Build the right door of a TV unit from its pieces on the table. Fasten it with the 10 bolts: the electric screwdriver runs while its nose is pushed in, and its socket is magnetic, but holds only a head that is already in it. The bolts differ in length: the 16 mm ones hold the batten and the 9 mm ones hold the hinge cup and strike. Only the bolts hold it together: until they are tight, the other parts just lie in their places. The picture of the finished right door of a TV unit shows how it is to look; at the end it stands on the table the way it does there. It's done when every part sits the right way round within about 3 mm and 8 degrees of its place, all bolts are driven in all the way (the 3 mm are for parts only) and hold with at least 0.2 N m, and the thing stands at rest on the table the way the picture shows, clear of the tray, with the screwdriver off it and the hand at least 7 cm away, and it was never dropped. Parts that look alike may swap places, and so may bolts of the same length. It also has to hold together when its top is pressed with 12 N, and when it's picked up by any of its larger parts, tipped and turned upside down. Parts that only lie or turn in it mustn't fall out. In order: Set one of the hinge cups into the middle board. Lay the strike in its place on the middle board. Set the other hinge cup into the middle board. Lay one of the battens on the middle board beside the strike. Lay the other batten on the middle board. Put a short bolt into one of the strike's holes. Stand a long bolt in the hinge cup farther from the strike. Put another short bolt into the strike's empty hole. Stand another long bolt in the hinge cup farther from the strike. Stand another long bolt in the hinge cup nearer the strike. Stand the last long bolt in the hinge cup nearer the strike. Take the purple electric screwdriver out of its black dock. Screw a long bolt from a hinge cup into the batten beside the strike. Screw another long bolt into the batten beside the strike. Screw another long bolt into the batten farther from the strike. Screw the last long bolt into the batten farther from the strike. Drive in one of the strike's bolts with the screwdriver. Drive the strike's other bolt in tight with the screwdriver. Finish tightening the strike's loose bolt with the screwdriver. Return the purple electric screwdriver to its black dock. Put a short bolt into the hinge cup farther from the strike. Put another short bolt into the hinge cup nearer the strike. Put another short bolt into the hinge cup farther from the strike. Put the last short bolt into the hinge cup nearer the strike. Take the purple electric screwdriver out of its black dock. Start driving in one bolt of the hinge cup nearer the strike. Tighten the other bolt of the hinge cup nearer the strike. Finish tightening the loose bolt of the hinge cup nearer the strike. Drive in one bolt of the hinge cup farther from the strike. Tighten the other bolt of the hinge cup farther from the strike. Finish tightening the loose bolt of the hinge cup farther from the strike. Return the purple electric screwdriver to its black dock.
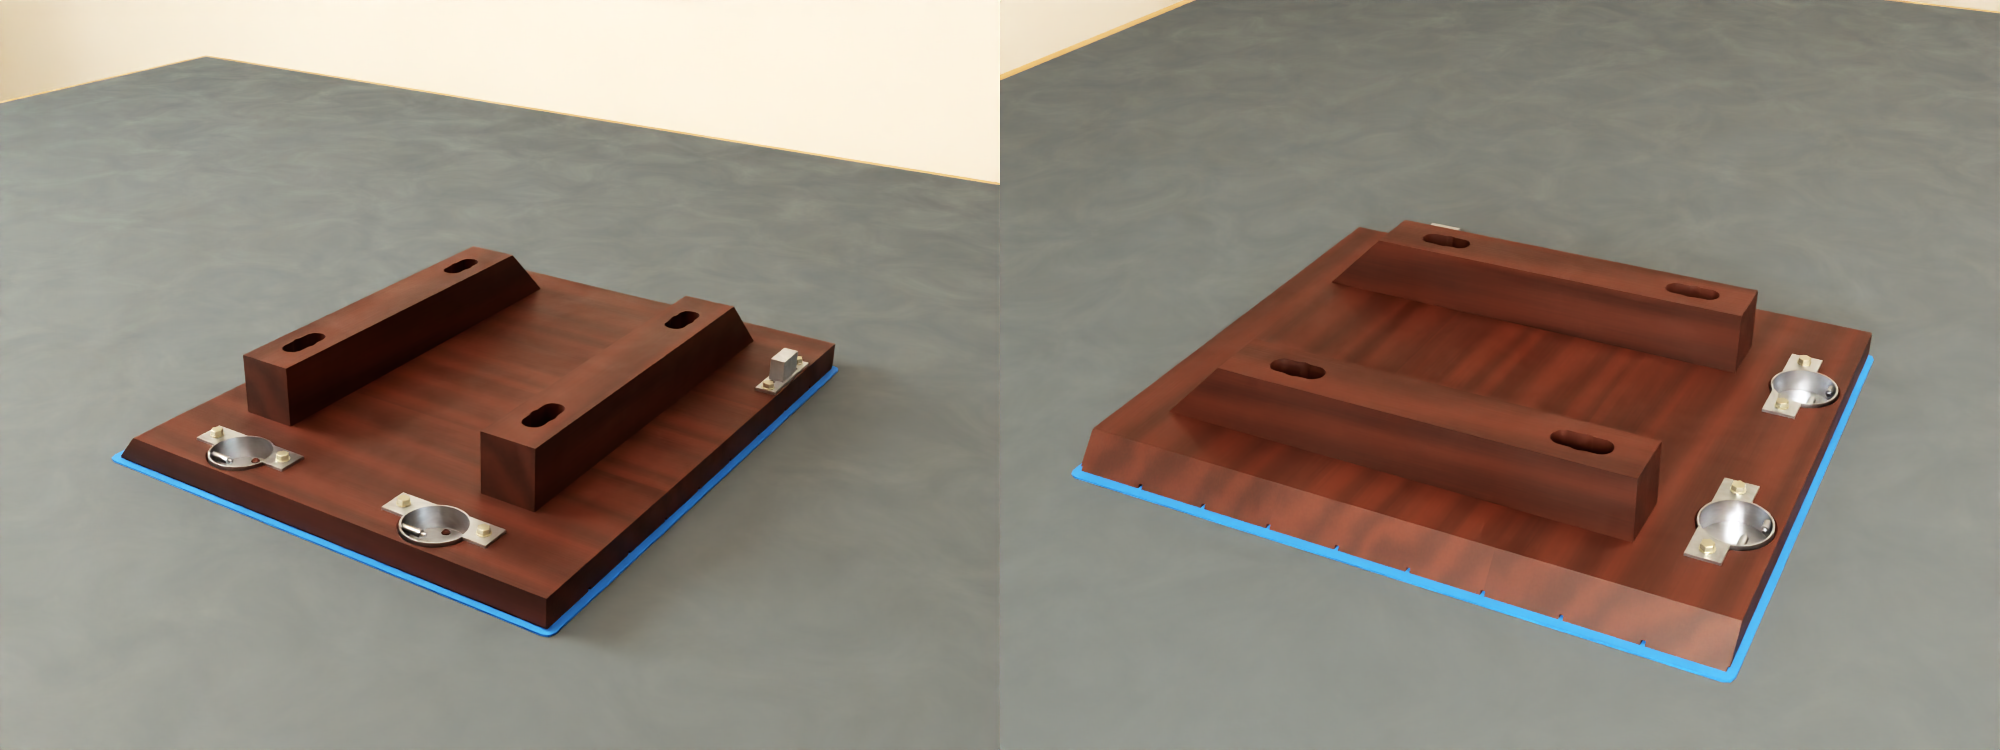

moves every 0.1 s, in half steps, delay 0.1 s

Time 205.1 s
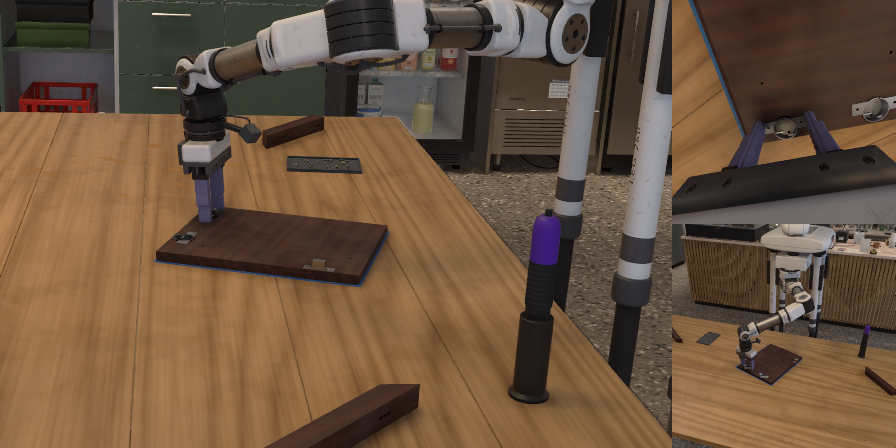C519 R456647687509600499479501402056e510559627

hold
hold
hold
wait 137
R500486500
R500472500
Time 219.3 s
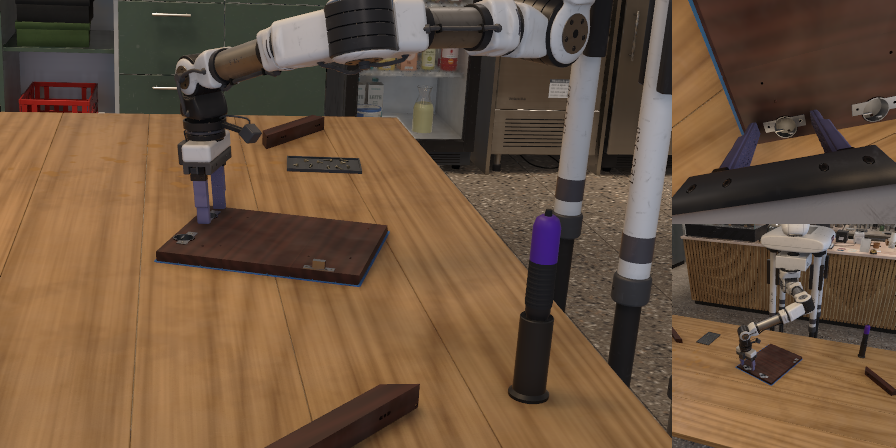C519 R456647687509600499479501402071e510559627

R500464500
R500466500
R500478498
hold
R500500500
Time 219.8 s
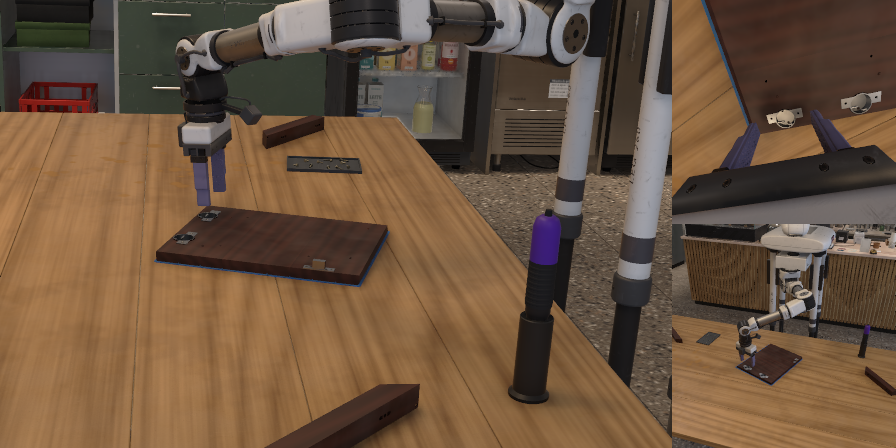C519 R456640687509600499479501402071e511555626

hold
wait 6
B500503500
B500507500
B500511500
B500515500
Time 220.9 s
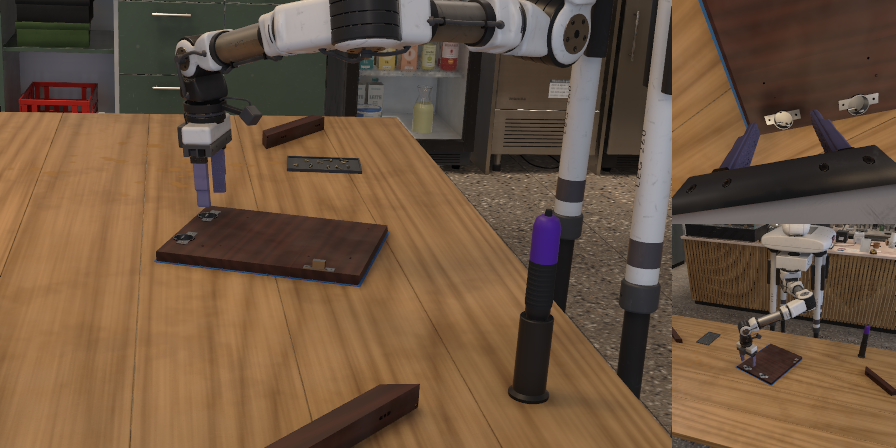C519 R456640685509600499479501402071e511555625

B500519501
B500523501
B500527501
B500530500
B500533500
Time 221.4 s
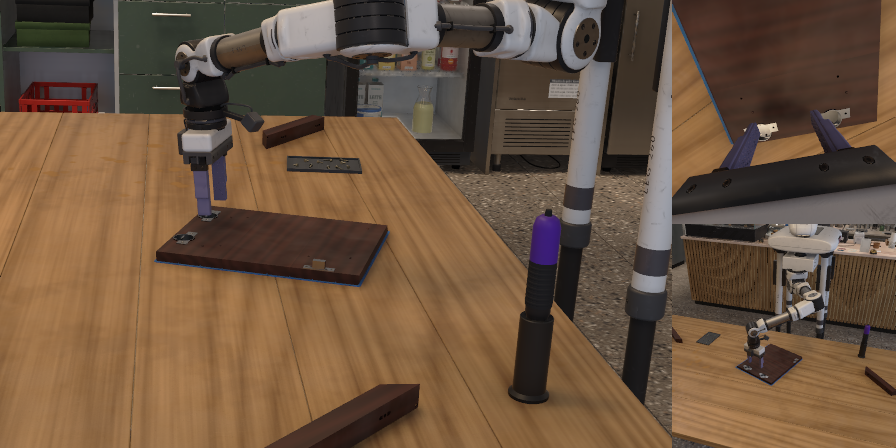C519 R457640674509600499479501402071e513555614

B500536500
B500539501
B500541501
B500543501
B500544501
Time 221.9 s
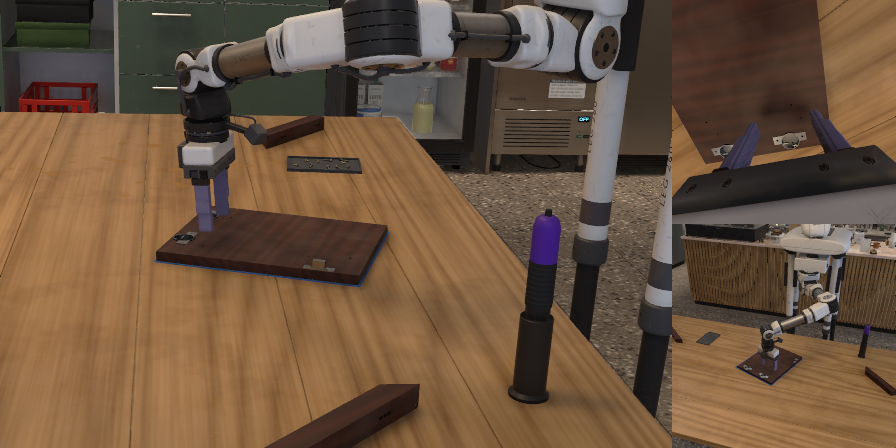C519 R460640654509600499479501402071e516555595

B500545501
B500545501
B499546501
B499546501
B500545501
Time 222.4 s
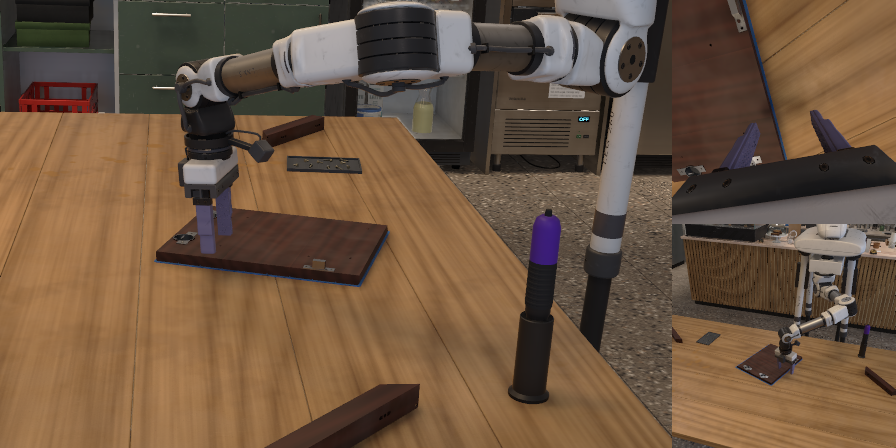C519 R463640629509600499480501402071e519555571

B500544500
B500543500
B500542501
B500539501
B500537501
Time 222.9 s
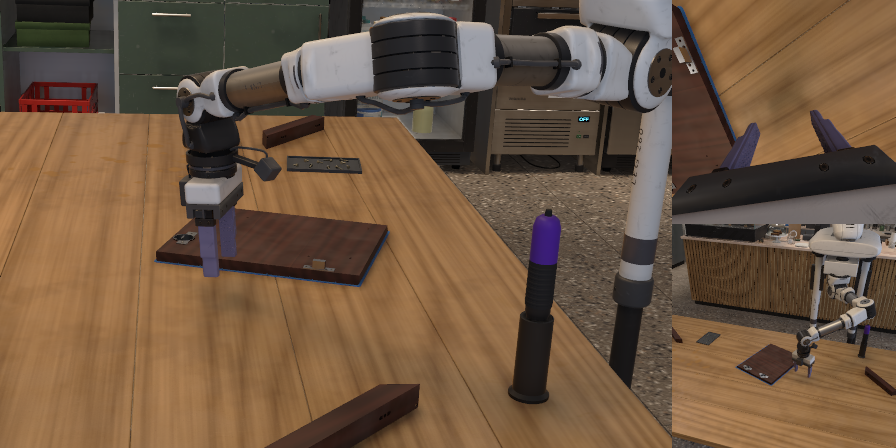C519 R467640606509600500480501402071e523555548

B500534500
B500531501
B500527501
B500524501
B500520500
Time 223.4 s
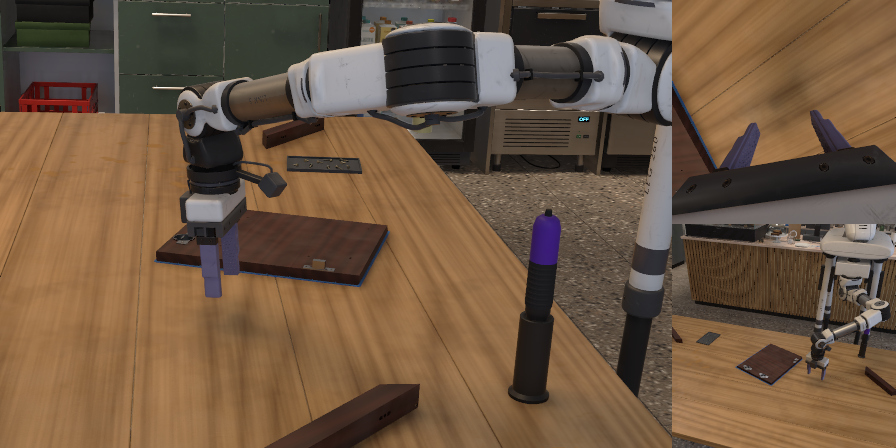C519 R469640590509600500480501402071e525555531

B500517500
B500512500
B500508500
hold
hold
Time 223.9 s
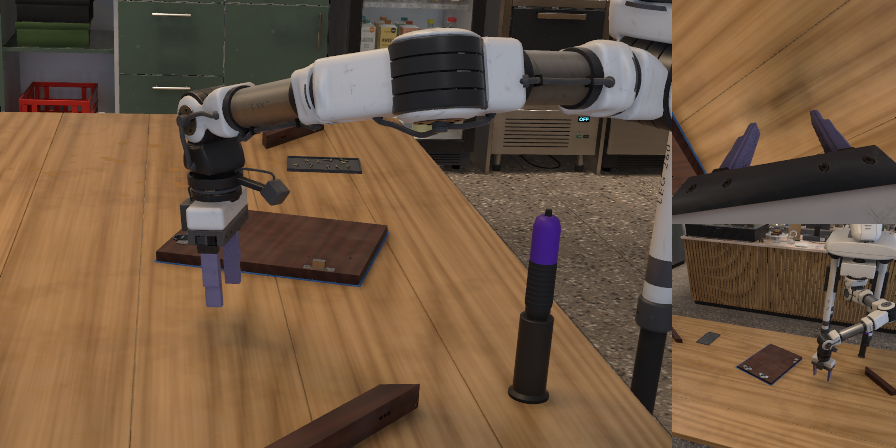C519 R470640583509600500480501402071e527555523

hold
hold
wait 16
R500500500500500500495
R504500490500496502500
R512500478500490504500
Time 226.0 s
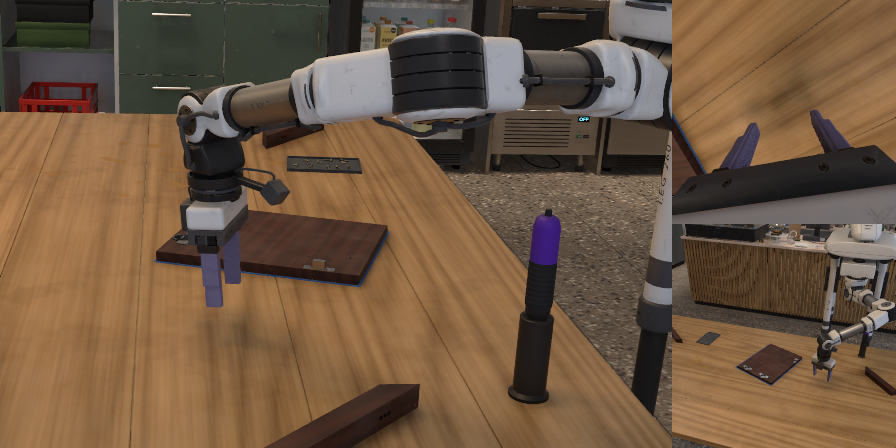C519 R470640583509600500480501402071e527555523

R521496460500482506505
R531494443500476508500
R540492429500470510500
R546492423500466510500
R546494417500464510500
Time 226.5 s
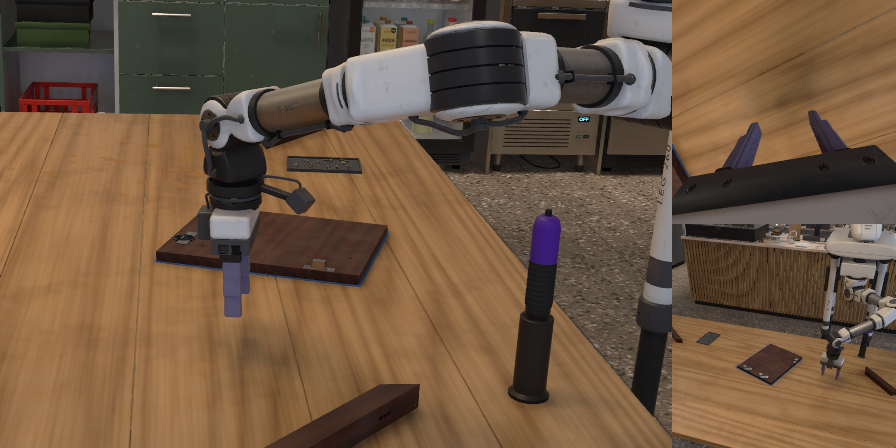C519 R476639572503600501498501400066e537551512

R544498415498462510500
R542500415498462510500
R542496417496464510500
R542494419496464510500
R540492419494464510500
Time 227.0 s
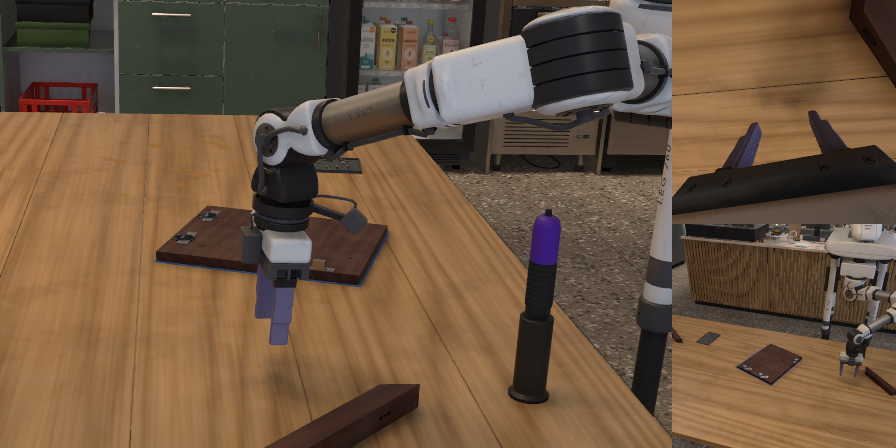C519 R488638550493600499531501405066e558545499

R542494421494464510500
R544496423492464510500
R546498421492464508500
R546498417492464508500
R544500421492466508500
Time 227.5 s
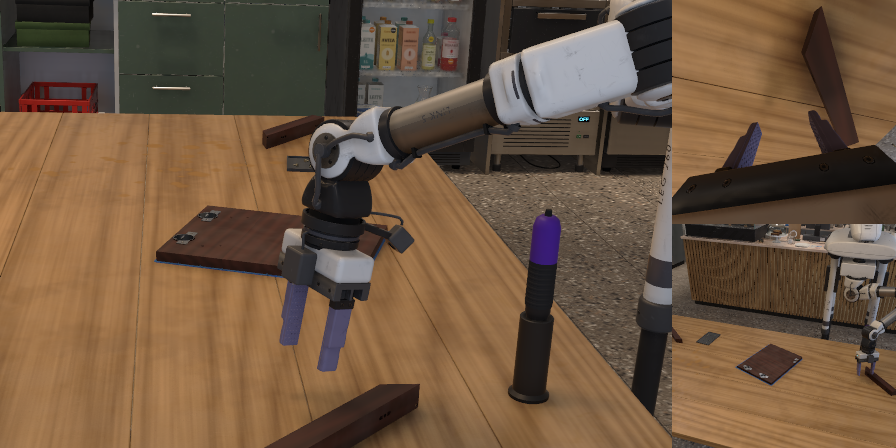C519 R499637529485598490560500420066e577539493

R539502433494470506500
R529502451494478504500
R519502468496486502500
R512500484498492502500
R504500492
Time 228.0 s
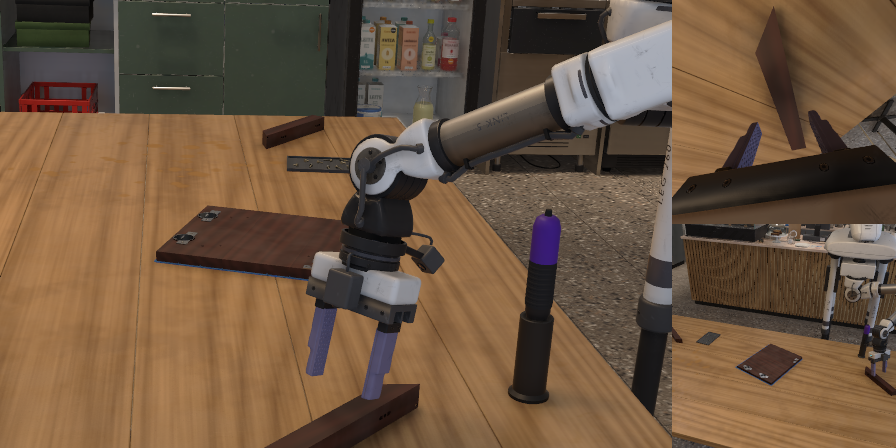C519 R507637514484597481577500436066e589537491

hold
hold
hold
hold
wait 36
R500504500500500500478
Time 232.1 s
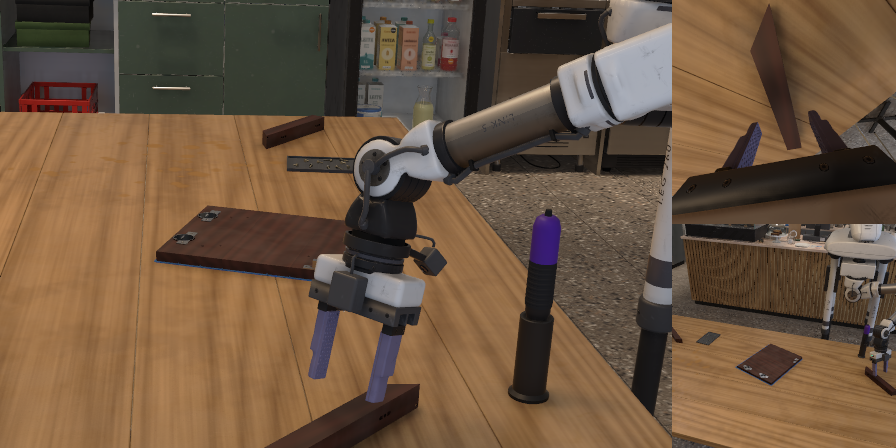C519 R508637513484597480578500437066e590537491

R500516500
R498528498498500498500
R496538498
R496542498
R496538498
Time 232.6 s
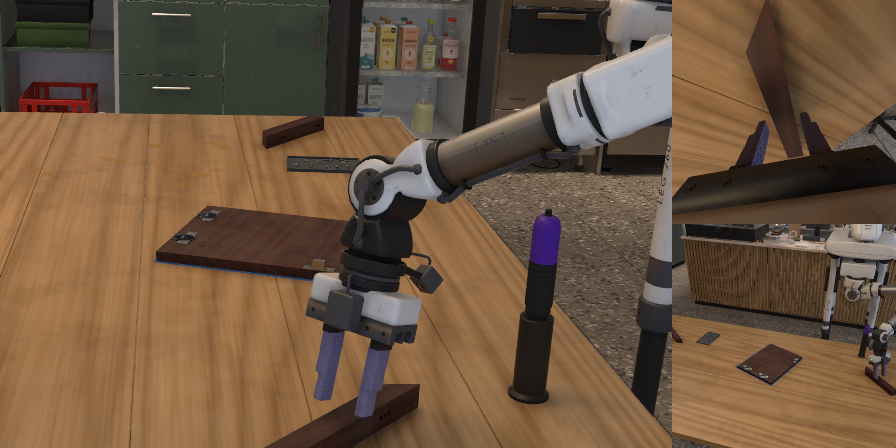C519 R507643513485597480578499437044e588540491

R496530496
R498524496
R500518496
R500510498
hold
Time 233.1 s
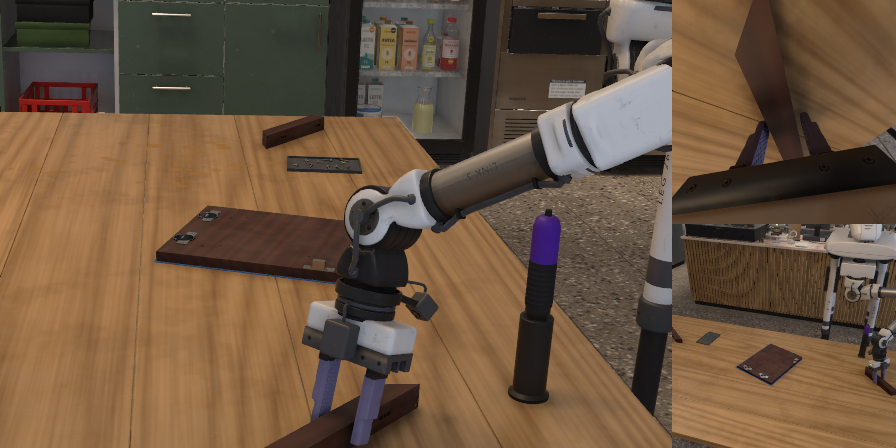C519 R507650512484597480578499437044e586546490

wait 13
R500500500500500500460
R500500500500500500460
R500500500500500500460
hold
R500500500500500500461
hold
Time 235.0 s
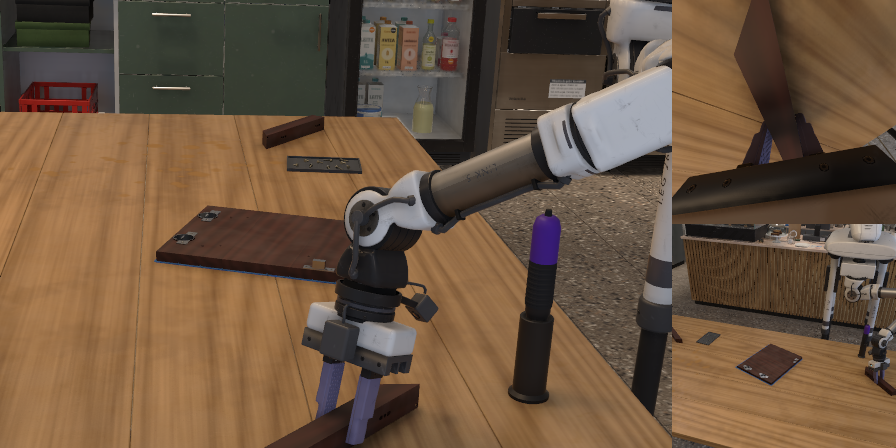C519 R507650512484597480578499437032e585546489

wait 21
R498490500
R496474500500498500500
R486460514504494498500
R475452537508486494500
R457456555514478490500
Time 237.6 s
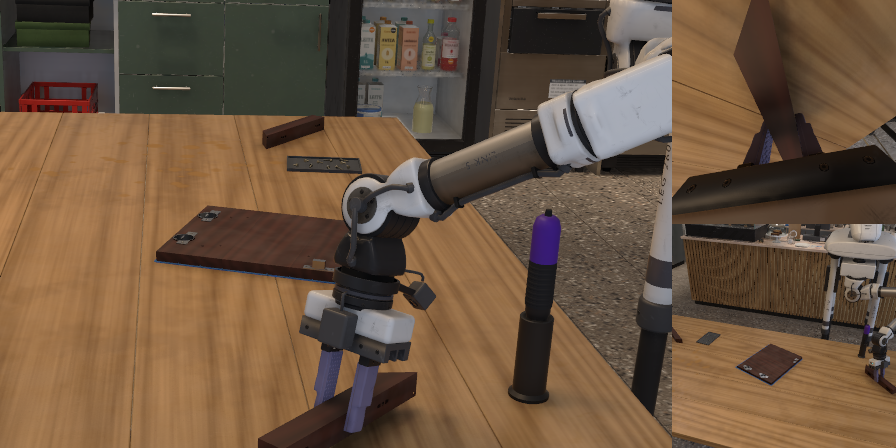C519 R506646513485597480579500439031e585544490

R443466567520474488500
R438474573522472488500
R440474573522470490500
R448474571524470491500
R455474569526472491500
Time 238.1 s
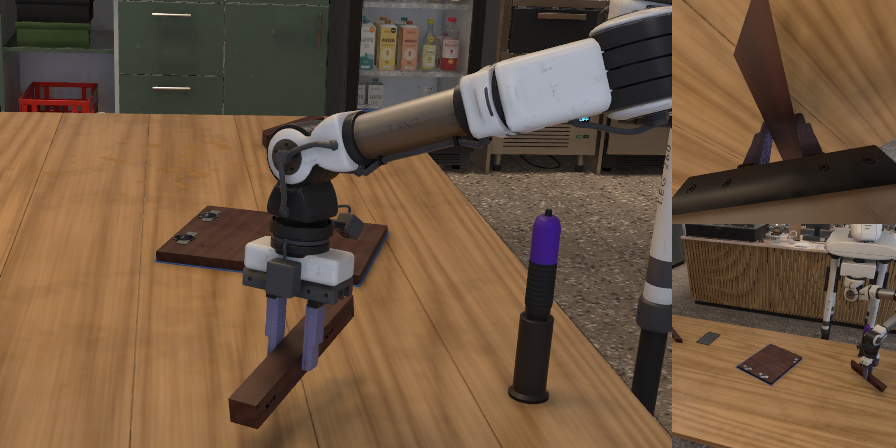C519 R492637530499600494591499459031e568545494

R465476569528474491500
R473478567530476493500
R479480562532478493500
R483482560534478495500
R491486560534478495500
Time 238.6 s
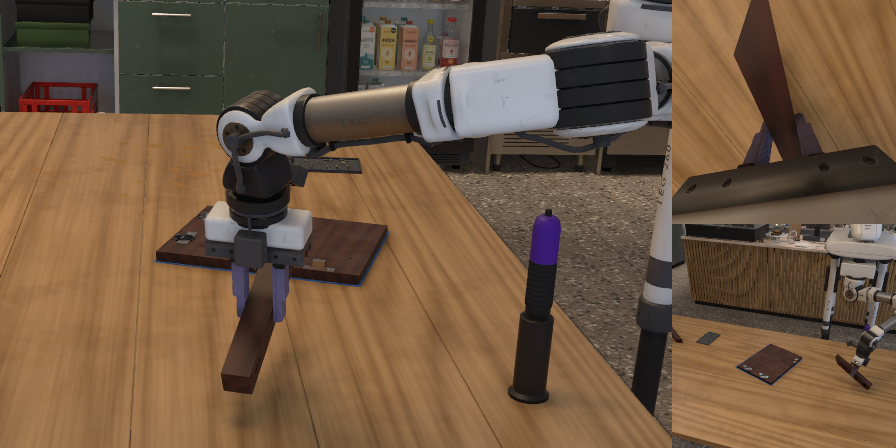C519 R483630547505598520598499481031e560551496

R497486556534480497500
R501484554534482499500
R503484554536482499500
R507486554536482499500
R509486552536482501500
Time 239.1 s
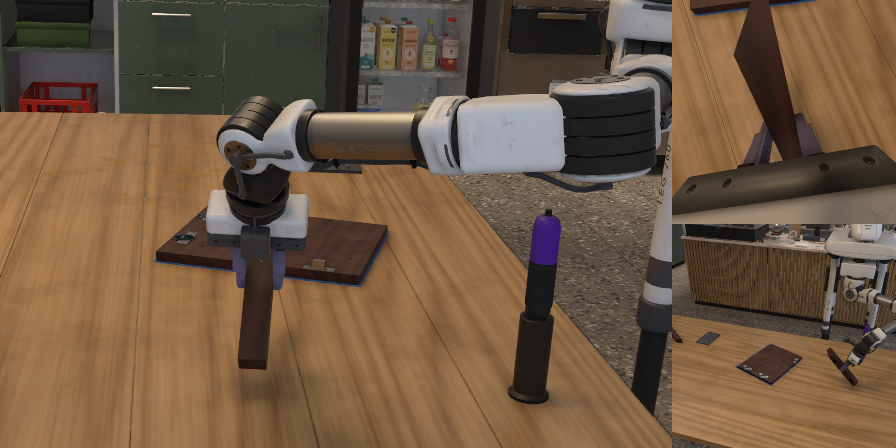C519 R482626562501587550600500499031e563561494

R511484550536484503500
R513482550536484503500e542566491
R513484550536484503500
R513486548536484505500
R513486550536484507500
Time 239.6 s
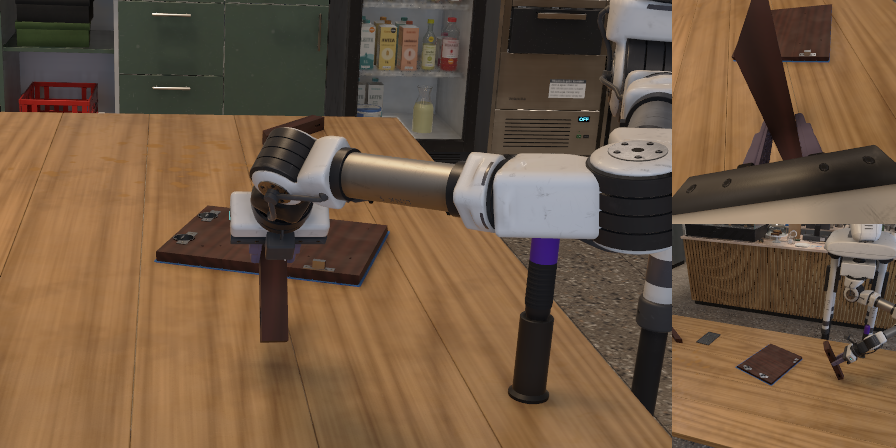C519 R485622575490566574599500514031e572576492

R515486552536484507500
R515490552536484509500
R515496552536484509500
R513504548532486509500
R511512540526488509500
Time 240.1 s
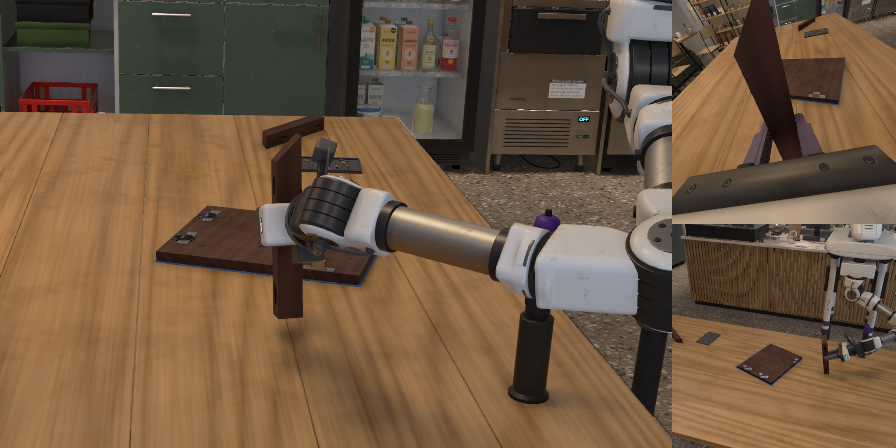C519 R489619588474538589596500528031e584596494

R509518526516492506500
R504522510
R502518502
hold
R502502500
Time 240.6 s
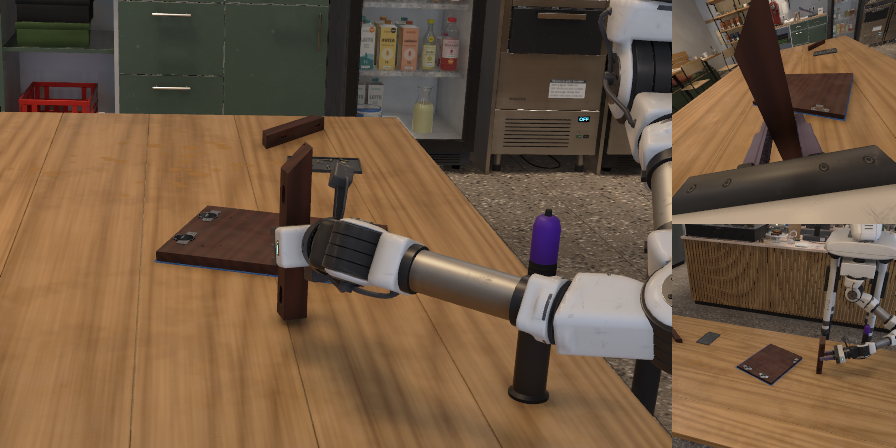C519 R490623594467525591594500534031e590607499

hold
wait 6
R500502500
hold
R498504498
hold
